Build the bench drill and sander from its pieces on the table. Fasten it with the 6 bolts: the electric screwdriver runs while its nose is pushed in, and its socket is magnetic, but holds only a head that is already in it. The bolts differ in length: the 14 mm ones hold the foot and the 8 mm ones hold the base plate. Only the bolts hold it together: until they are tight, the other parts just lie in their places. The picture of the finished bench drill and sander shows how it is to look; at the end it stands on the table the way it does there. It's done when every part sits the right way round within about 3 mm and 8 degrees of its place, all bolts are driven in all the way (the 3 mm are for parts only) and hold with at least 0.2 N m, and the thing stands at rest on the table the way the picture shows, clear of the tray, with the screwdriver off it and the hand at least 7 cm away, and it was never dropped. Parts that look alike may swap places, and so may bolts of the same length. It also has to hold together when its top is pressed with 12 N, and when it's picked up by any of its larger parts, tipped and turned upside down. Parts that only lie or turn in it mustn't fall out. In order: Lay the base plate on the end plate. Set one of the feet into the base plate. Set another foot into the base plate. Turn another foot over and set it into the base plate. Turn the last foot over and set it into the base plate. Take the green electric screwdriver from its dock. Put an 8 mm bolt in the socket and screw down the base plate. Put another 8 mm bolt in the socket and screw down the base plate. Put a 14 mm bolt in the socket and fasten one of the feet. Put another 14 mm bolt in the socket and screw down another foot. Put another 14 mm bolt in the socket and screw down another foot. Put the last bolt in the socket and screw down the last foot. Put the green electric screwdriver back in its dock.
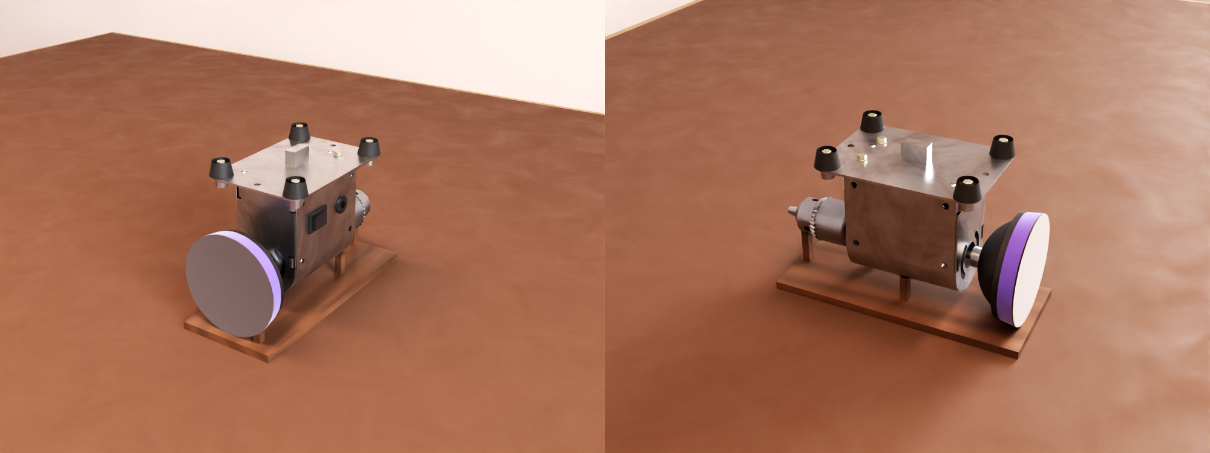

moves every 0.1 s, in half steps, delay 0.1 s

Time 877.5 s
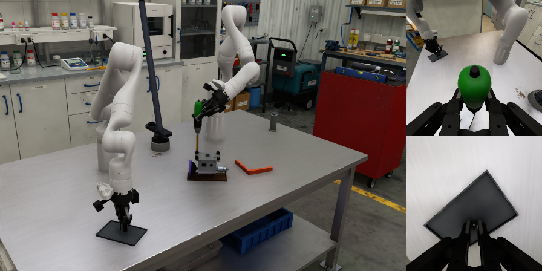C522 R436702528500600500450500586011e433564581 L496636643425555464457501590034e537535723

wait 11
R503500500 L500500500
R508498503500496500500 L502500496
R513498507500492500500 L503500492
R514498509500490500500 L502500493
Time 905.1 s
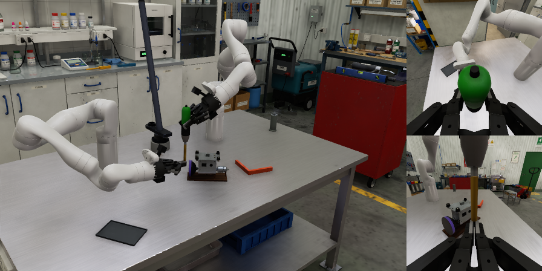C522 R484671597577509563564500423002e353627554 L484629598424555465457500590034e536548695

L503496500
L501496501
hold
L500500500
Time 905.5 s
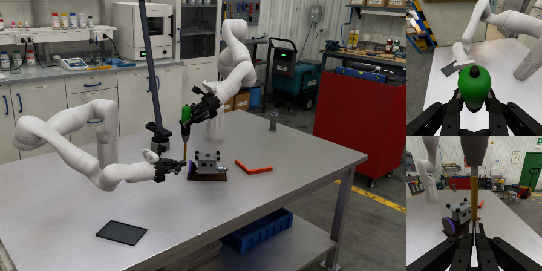C522 R484671597577509564564500423001e353627554 L484628598424555465458500591034e536548696

hold
hold
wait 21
R500498500500500500514
R500500500500500500510
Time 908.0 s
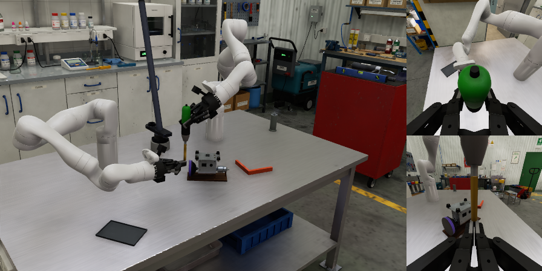C522 R484671597577509563564500423006e353627554 L484628598424555465458500591034e536548696

L500498500
hold
hold
hold
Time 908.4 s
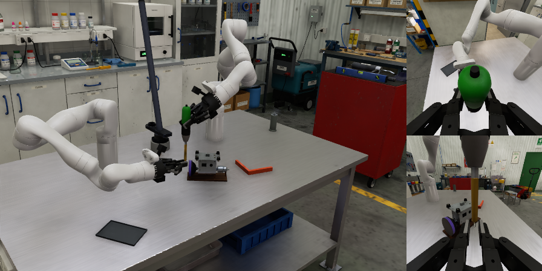C522 R484671597577509564564500423016e353627554 L484628598425556465458500591034e536548696

hold
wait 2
R490500493 L507490507
R476498481 L515482516
R458488465 L533478532
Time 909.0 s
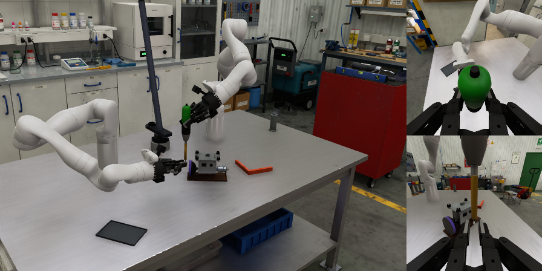C522 R483671596577509564564500423016e353627554 L485627599425556465458500591034e536548696

R444474456 L548482551
R446448455 L561490566
R457422464 L565498579
R468406475 L563504583
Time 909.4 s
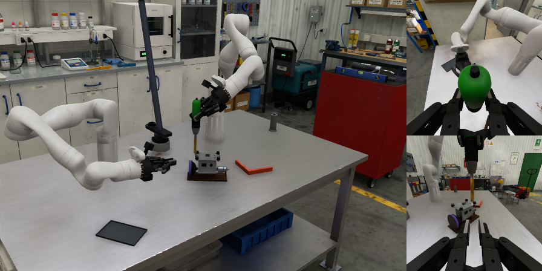C522 R472663587577509563563500423016e345620558 L495624610425555464457500590034e539543705

R474408478 L563504583e509480547
R478424480 L560506586
R481444483 L563508586
R488468487 L562514582
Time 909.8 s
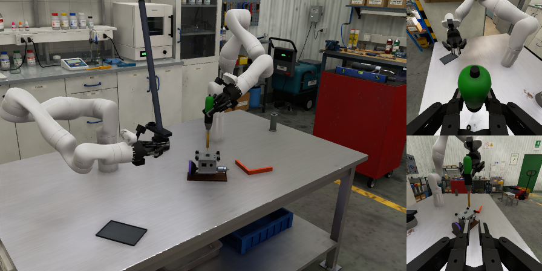C522 R466646583577510563564500423016e341606564 L509626628425555464457500590034e541538716

R494488494 L559520573
R500498500 L543528553
L523534527
L505528509
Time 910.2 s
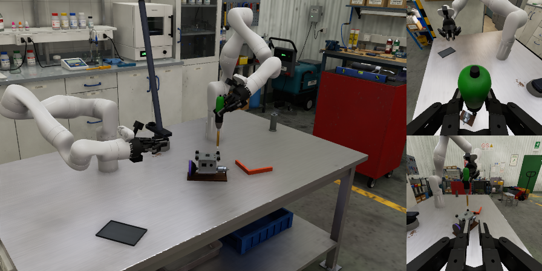C522 R465643581577509563564500423016e340603565 L519631642425555464457500590034e545537721

L501514501
L500502500
hold
hold
hold
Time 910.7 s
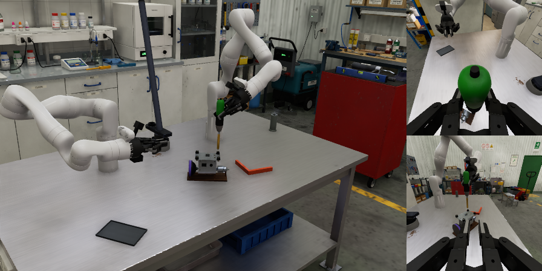C522 R465643581577509564564500423016e341604565 L519633642425556465457500591034e546538720

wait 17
L501500499
L503502497
L502504496
hold
L500502500
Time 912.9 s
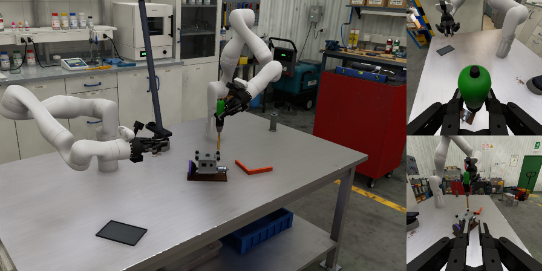C522 R465643581577509564564500423016e340604565 L520634641425556465457500591034e546538719

L501502501
hold
hold
L500504500
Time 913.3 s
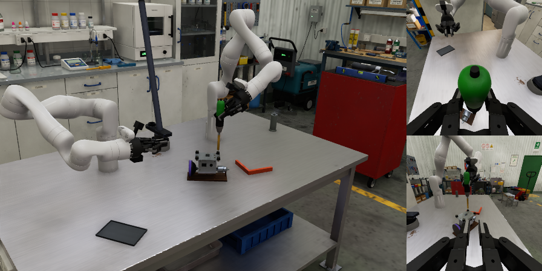C522 R465643581577509564564500423016e340604565 L520634641424555465457500591034e547538719

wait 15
L500500500
L501494501
L501494501
L500492500
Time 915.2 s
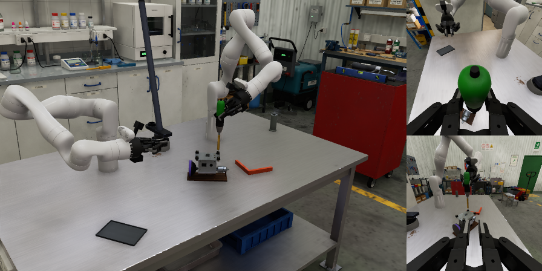C522 R465643581577509564564500423016e340604565 L520634642425555465458500591034e547538719

L499496499
hold
L500502500
L500504500
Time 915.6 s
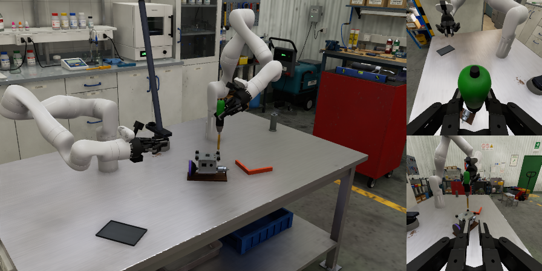C522 R465643581577509564564500423016e340604565 L520634641425556465458500591034e546538719

L500504500
L500502500
L499504501
hold
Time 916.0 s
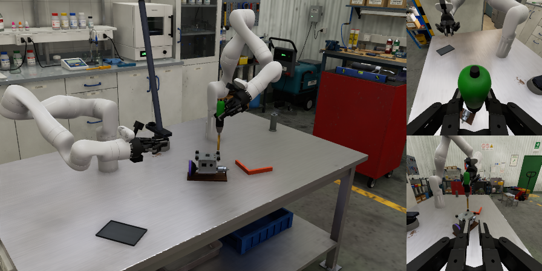C522 R465643581577509564564500423016e340604565 L520635641425556465458500591034e547539719

L500498500
hold
hold
hold
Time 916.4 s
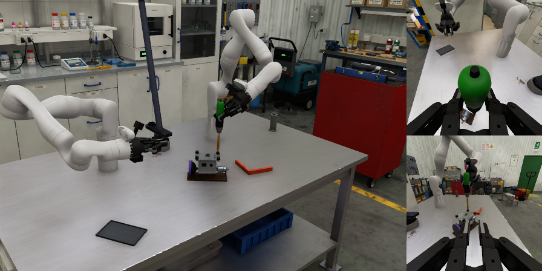C522 R465643581577509564564500423016e340604565 L520635641425556465458500591034e547539719

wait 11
L501502501
L501504501
L501506501
hold
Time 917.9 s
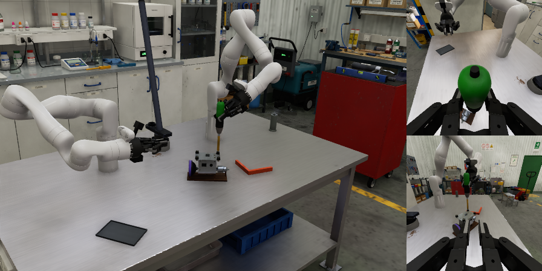C522 R465643581577509564564500423016e340604565 L520636642425555465457500591034e547539719

L500502500
hold
L496500504
L496500507
hold
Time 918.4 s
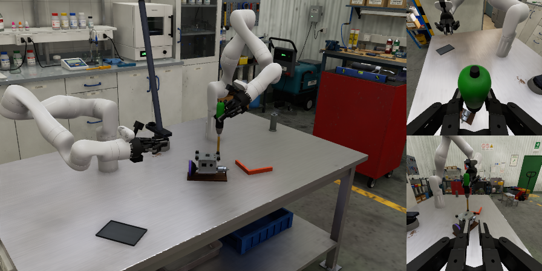C522 R465643581577509564564500423016e340604565 L519636642425556465457500591034e547539719

hold
hold
hold
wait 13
L503498497
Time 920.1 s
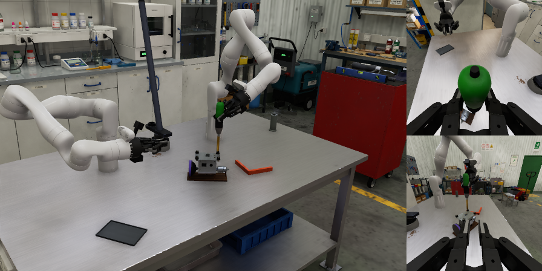C522 R465643581577509564564500423016e340604565 L519636642425556464457501591034e547538719

L504498493
hold
L502498496
L502498496
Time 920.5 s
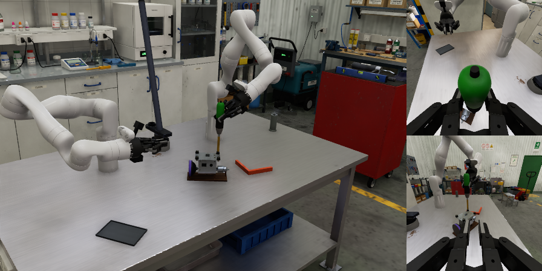C522 R465643581577509564564500423016e340604565 L520636642425556465458499591034e547539718

L503498494
hold
hold
hold
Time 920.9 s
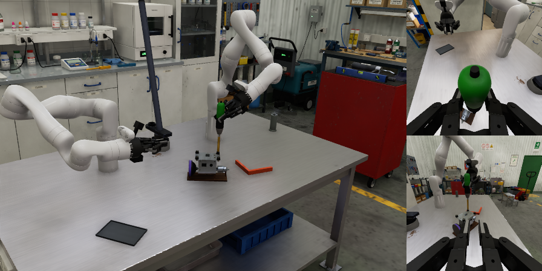C522 R465643581577509564564500423016e340604565 L520636641424556466458499591034e548539717

hold
hold
hold
hold
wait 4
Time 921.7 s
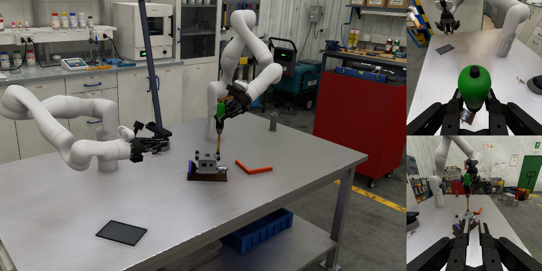C522 R465643581577509564564500423016e340604565 L520636641424556465458499591034e548539717

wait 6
L500502503
L497504506
L497504506
L500506503
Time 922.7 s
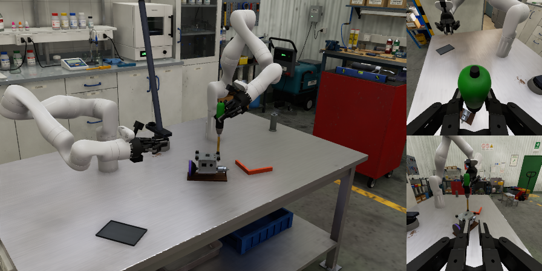C522 R465643581577509564564500423016e340604565 L520636642425555465457500590034e547539718

L500506500
L500508500
hold
hold
